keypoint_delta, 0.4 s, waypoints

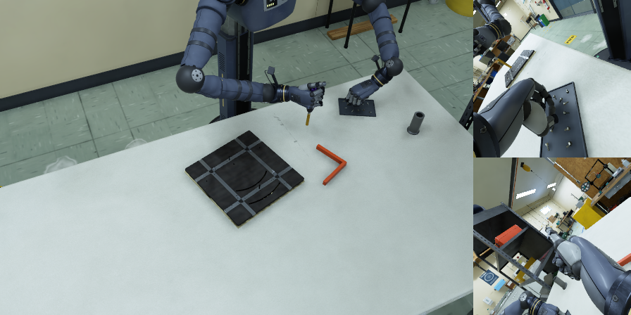R 320 1107 1261, 91 -12 40, 39 -14 -91, 0, tips 66 95 80, 22 37 71, 5 32 63, -11 30 62, -29 43 73. L 483 1352 1411, -10 99 -9, 96 12 24, 0, tips 18 -40 106, 19 -53 108, 7 -43 68, -10 -41 60, -21 -40 55. Base. Camera 1369, 0 77 64, 100 0 0

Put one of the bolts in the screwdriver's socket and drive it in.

R562520506498471494498480494t498501500i500500497m500501497r500501498l500500499 L509495539497482427488478432t500499500i500503498m500500500l501500499 B500500500
